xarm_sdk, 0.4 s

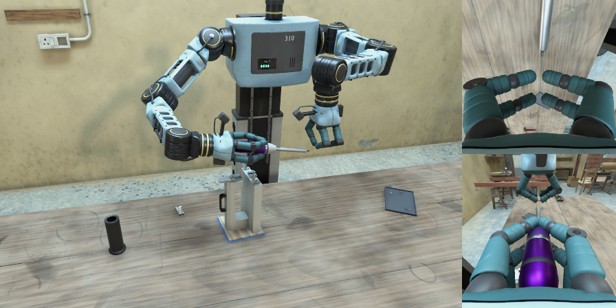R 517 -180 287, 2 99 -15, 100 -2 0, 0, tips 20 -6 129, 19 5 131, -19 9 129, -19 -11 130. L 521 -1 267, 0 4 -100, -100 -3 0, 6, tips 19 11 109, 19 -11 109, -19 -11 109, -19 11 109. Base. Camera 1327 -441 709, -87 19 -46, 22 98 0
right.set_servo_cartesian([517.5, -180.4, 287.2, 179.5, -81.3, 89.4])
right.set_gripper_position(0)
right.move_thumb(19.8, -6.2, 129.3)
right.move_index(18.6, 5.1, 130.7)
right.move_middle(-18.6, 9.5, 129.1)
right.move_ring(-18.6, -10.6, 130.0)
left.set_servo_cartesian([520.5, -0.7, 267.2, 180.0, 2.2, -88.0])
left.set_gripper_position(46)
left.move_thumb(18.6, 11.3, 109.0)
left.move_index(18.6, -11.0, 109.1)
left.move_middle(-18.6, -11.3, 109.3)
left.move_ring(-18.6, 11.0, 109.3)
base.move(0.0, 0.0, 0.0)

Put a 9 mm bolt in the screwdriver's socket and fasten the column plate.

right.set_servo_cartesian([513.1, -187.2, 301.7, 178.7, -70.6, 90.1])
right.move_thumb(18.8, 1.4, 125.9)
right.move_index(18.6, -10.2, 122.6)
right.move_middle(-18.6, -2.4, 124.5)
right.move_ring(-18.6, 3.0, 124.2)
left.set_servo_cartesian([517.4, 14.3, 266.9, 180.3, 1.9, -76.3])
left.set_gripper_position(47)
left.move_thumb(18.6, 11.4, 109.0)
left.move_index(18.6, -11.0, 109.0)
left.move_middle(-18.6, -11.4, 109.2)
left.move_ring(-18.6, 11.1, 109.2)
